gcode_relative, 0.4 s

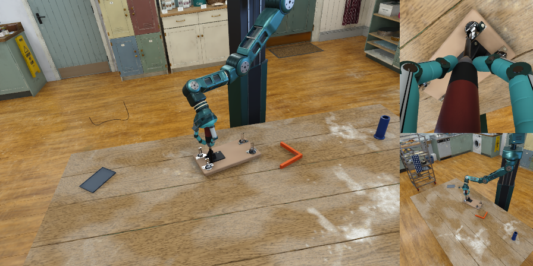R 132 -533 162, 6 0 -100, -99 10 -6, 23, tips 0 -21 152, 16 9 150, -18 10 151. Base. Camera 897 -1123 870, -67 48 -56, 64 76 -11

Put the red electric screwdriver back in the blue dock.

G91 G1 X-0.1 Y0.9 Z12.5 A0.0 B0.0 C0.0 S8.5
